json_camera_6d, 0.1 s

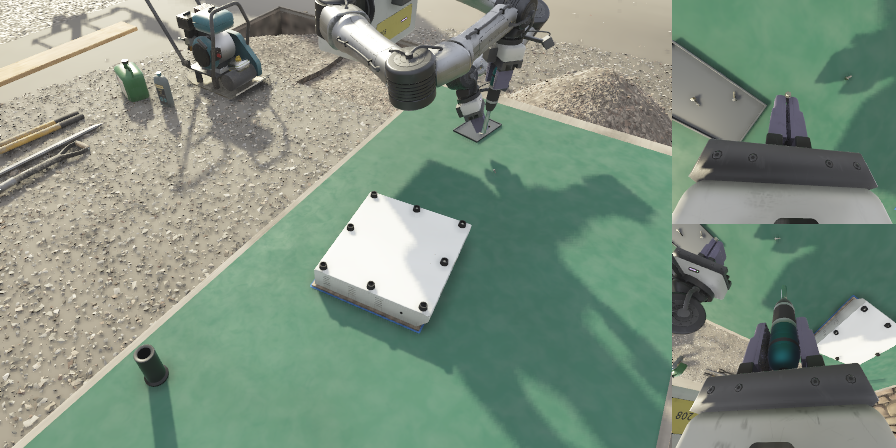R 408 -365 1171, 1 71 71, 21 69 -69, 31. L 456 -305 1451, 48 77 42, -32 60 -73, 2. Base. Camera 878, -1 -71 -70
{"right": {"position": [0.408, -0.365, 1.171], "rotation": [0.977, -0.161, 0.140, 0.213, 0.688, -0.694], "gripper": 0.031}, "left": {"position": [0.456, -0.305, 1.451], "rotation": [0.817, -0.218, -0.534, -0.318, 0.603, -0.731], "gripper": 0.002}, "base": [0.000, 0.000, 0.000]}

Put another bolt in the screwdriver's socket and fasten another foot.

{"right": {"position": [0.416, -0.369, 1.174], "rotation": [0.938, -0.256, 0.235, 0.347, 0.660, -0.667], "gripper": 0.000}, "left": {"position": [0.459, -0.298, 1.435], "rotation": [0.726, -0.245, -0.643, -0.425, 0.575, -0.699], "gripper": 0.000}, "base": [0.000, 0.000, 0.000]}
